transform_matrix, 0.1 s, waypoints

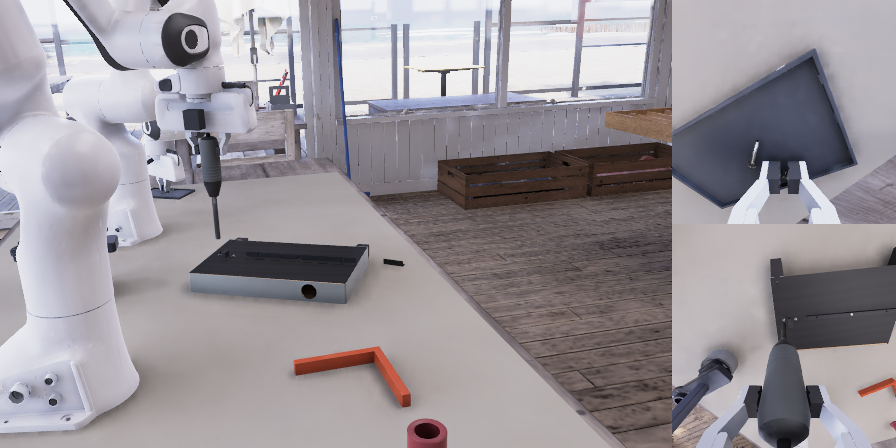R 265 24 263, 1 3 -100, 85 -53 0, 38. L 121 762 16, 0 0 -100, -53 85 0, 6. Camera 260 -1189 486, 19 93 -31, 98 -21 -4
right matrix: 0.529 0.848 0.011 0.265 0.848 -0.529 0.025 0.024 0.027 -0.004 -1.000 0.263; gripper: 0.038
left matrix: -0.846 -0.533 -0.001 0.121 -0.533 0.846 0.001 0.762 0.001 0.001 -1.000 0.016; gripper: 0.006

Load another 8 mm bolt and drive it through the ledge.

right matrix: 0.529 0.849 0.018 0.265 0.848 -0.529 0.033 0.024 0.038 -0.003 -0.999 0.264; gripper: 0.000
left matrix: -0.845 -0.534 -0.013 0.121 -0.534 0.845 -0.010 0.762 0.016 -0.002 -1.000 0.017
